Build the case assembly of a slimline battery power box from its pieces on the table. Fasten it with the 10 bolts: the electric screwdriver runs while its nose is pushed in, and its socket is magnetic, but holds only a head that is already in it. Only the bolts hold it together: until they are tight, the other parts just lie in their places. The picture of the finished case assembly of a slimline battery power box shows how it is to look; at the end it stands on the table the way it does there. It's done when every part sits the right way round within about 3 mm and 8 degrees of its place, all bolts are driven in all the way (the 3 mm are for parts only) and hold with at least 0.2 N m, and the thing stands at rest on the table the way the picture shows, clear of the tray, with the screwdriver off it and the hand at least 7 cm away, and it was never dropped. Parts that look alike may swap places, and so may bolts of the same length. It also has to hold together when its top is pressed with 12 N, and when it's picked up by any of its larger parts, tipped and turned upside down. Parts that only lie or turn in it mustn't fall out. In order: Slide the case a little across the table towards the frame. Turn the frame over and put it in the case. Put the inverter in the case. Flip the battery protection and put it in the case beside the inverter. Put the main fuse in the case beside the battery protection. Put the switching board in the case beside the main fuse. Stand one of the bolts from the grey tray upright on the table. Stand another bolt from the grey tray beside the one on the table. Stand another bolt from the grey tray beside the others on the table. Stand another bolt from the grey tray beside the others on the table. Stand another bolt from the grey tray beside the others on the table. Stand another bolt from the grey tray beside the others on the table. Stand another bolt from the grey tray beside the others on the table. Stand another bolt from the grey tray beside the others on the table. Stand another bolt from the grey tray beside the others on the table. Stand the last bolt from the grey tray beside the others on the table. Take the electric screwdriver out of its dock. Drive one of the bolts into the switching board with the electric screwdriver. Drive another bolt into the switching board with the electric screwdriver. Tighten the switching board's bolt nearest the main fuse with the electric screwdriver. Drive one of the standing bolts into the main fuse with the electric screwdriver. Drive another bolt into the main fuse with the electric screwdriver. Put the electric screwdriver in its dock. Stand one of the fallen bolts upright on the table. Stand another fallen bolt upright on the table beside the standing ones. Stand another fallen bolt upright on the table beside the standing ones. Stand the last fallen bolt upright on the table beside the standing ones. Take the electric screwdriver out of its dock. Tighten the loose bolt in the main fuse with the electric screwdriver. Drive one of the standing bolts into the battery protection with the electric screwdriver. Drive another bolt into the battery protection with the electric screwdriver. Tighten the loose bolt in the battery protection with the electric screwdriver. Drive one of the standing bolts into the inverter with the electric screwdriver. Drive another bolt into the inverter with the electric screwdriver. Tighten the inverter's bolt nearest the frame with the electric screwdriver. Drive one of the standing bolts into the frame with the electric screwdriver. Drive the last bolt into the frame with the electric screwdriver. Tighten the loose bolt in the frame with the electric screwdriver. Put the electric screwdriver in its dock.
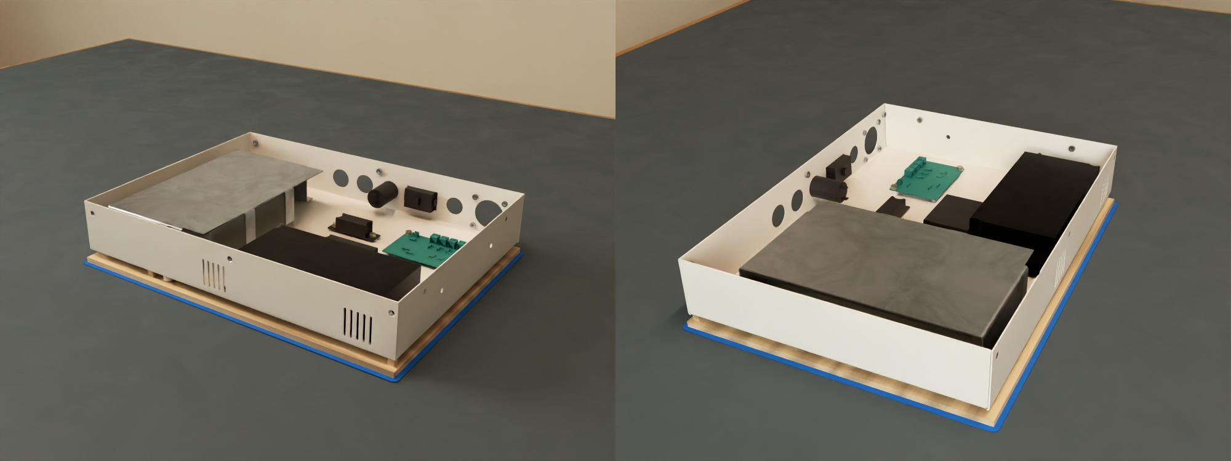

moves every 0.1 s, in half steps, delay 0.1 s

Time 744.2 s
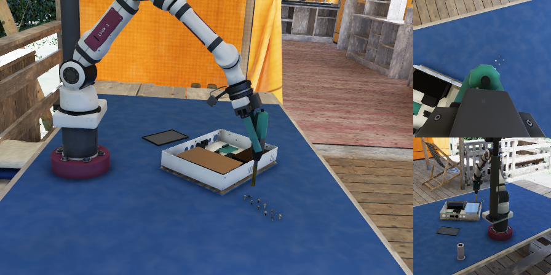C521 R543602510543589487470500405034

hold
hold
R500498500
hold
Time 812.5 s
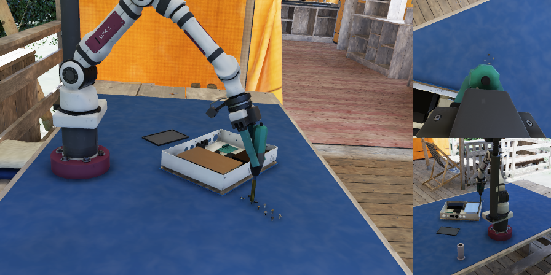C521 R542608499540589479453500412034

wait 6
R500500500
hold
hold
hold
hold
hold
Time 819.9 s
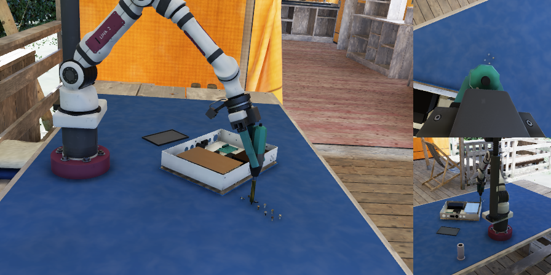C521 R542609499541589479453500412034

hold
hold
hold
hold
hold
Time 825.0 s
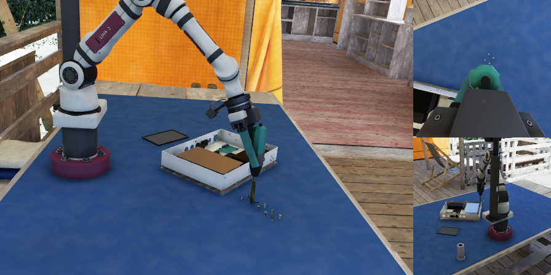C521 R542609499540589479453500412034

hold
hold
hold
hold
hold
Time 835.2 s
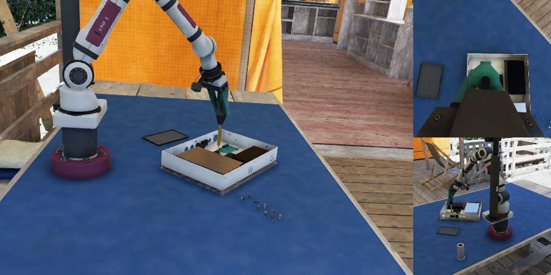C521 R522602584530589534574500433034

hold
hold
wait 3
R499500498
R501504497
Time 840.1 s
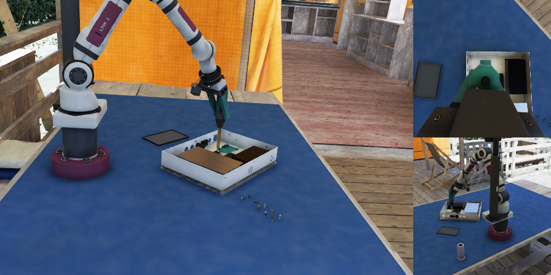C521 R522605583530589534574501433034

R500500500
hold
hold
hold
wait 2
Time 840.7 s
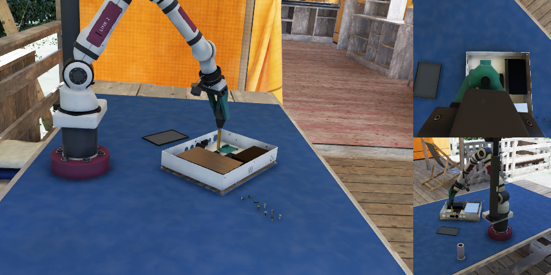C521 R522605583530589534574500433034

hold
hold
R500502500
R500504500
hold
R500506500
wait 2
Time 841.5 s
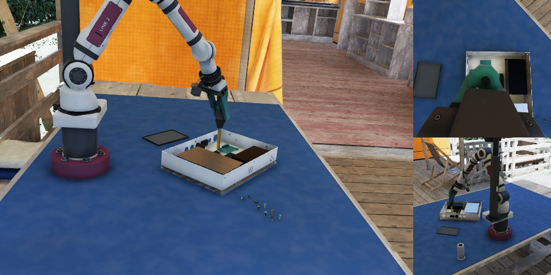C521 R522606583530589534574500433034

R500504500
R500506500
hold
hold
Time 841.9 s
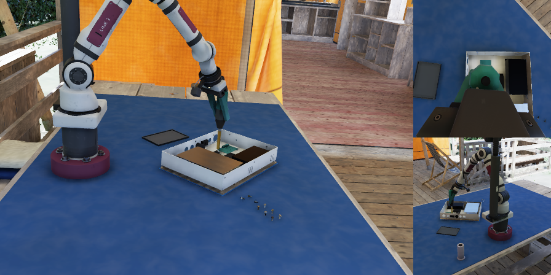C521 R522606583530589534574501433034

hold
hold
hold
hold
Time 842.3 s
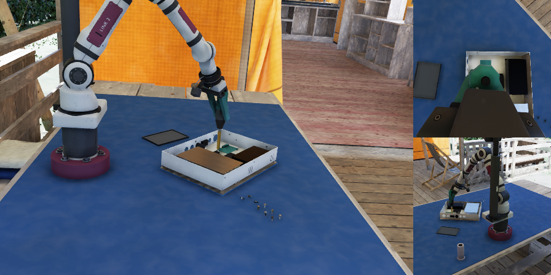C521 R522606583530589534574500433034

hold
R500502500
R500500500
R499498498
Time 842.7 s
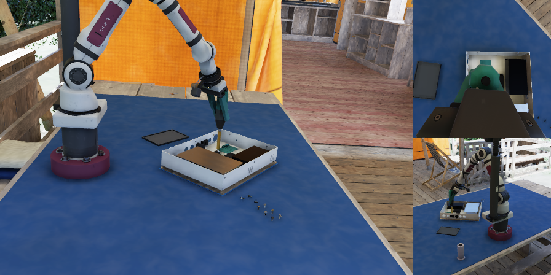C521 R522606583530589534574500433034

hold
hold
R500500500
hold
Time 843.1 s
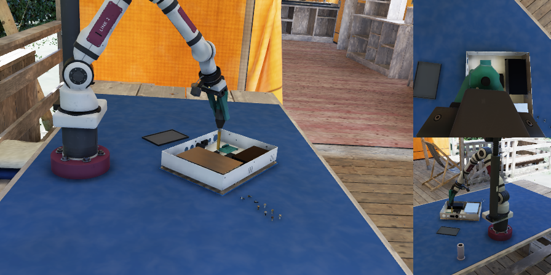C521 R522606583530589534574501433034

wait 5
R500502500
R500506500
R500508500
hold
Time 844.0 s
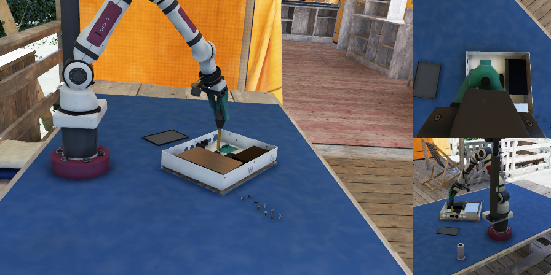C521 R522606583530589534574501433034

hold
R500504500
hold
hold
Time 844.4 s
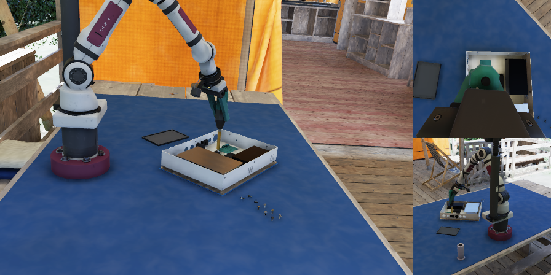C521 R522606583530589534574501433034

hold
hold
hold
hold
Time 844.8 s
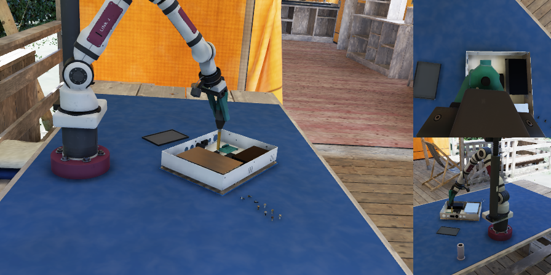C521 R522606583530589534574501433034

hold
hold
R500502500
R498500501
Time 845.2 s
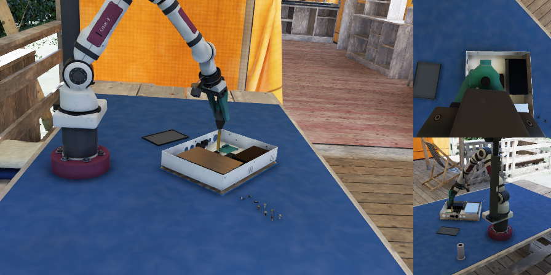C521 R522606583530589534574501433034

R498498501
R498498501
R500496500
R500494500
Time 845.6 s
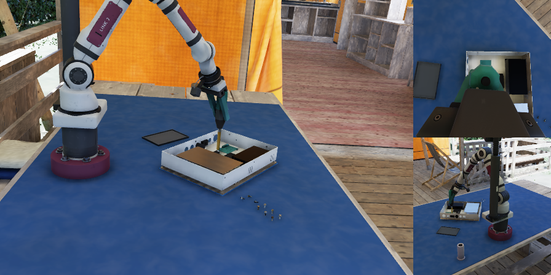C521 R522606583531589534574500433034

R500492500
R499490498
R499488498
R502486499
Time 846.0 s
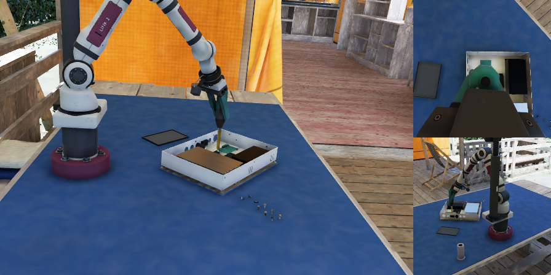C521 R522605583530589534574500433034

R502484499
R502484499
R500486500
R498490501
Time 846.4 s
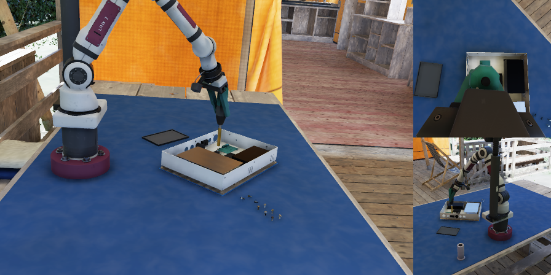C521 R522602583530589534574500433034

hold
R500496500
hold
hold
hold
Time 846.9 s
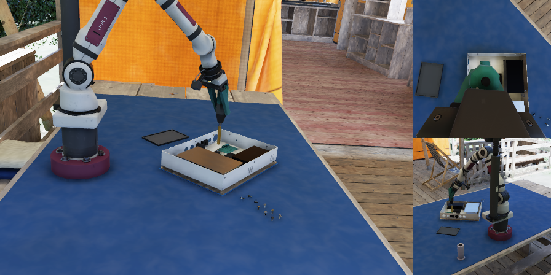C521 R522601583530589534574500433034

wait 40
R500496500
R500492500
R503478496500502500500
R508460489500508500500
R524450472499520503500
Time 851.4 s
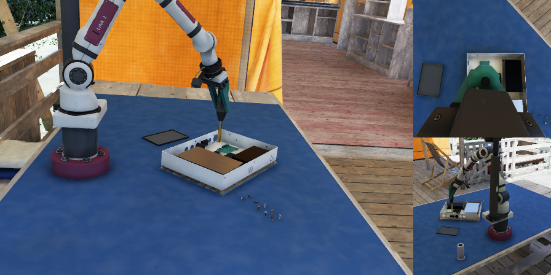C521 R523596582531589533572500431034

R543448448498536505500
R554456431497548504500
R560468424497552504500
R559478418497554504500
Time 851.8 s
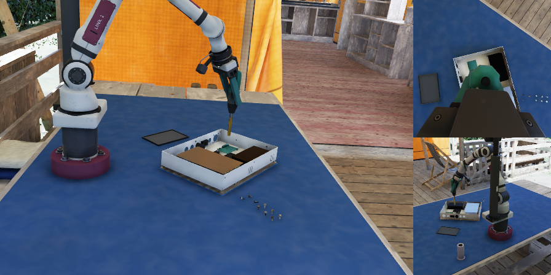C521 R531588571536591522551501414034

R554484413496556502500
R548490410498556501500
R540494404498556501500
R536500400497554499500
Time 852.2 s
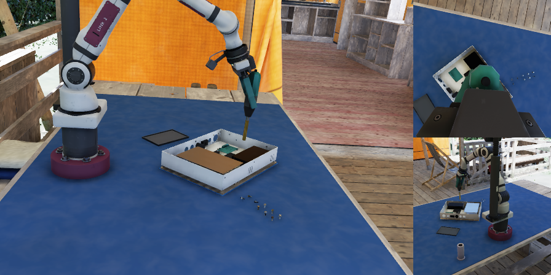C521 R542585551539592506511501401034

R533502399496554497500
R529504399496556497500
R521508399496556497500
R517514399496554497500
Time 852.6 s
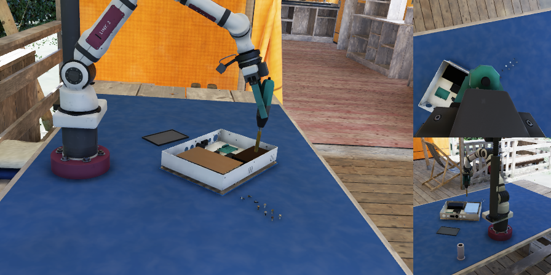C521 R548586529538592488470500405034

R514518398498552496500
R508526399497550495500
R501534402495550496500
R499542415495544496500
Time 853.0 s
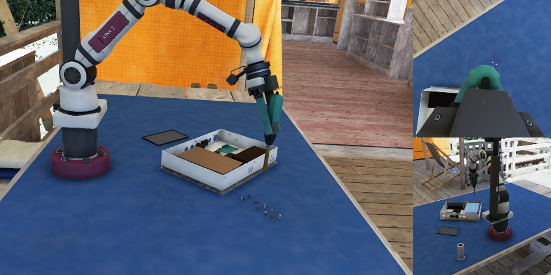C521 R551591507533590472436500423034

R498548436495532496500
R498546461496520497500
R497536481499510498500
R497522495
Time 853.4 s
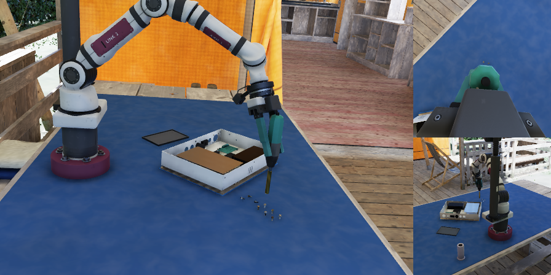C521 R550601495528589464421500438034

R498510501
hold
hold
hold
hold
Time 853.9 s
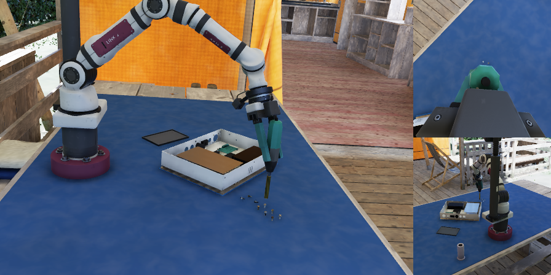C521 R550603495528589464421500439034

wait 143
R500506500
R500514500
R500518500
R500516500
R498508501
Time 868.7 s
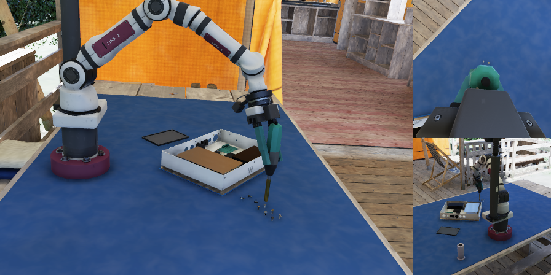C521 R550606495528589464421500439034

hold
R500498500
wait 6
R500500500
hold
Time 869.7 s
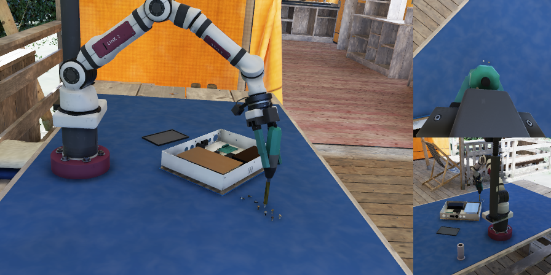C521 R550607495528589464421500439034

R500502500
hold
hold
hold
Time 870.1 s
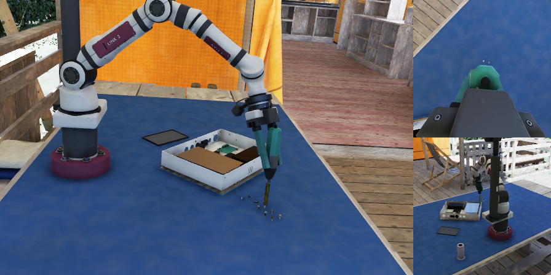C521 R550608495528589464421500439034

hold
hold
hold
hold
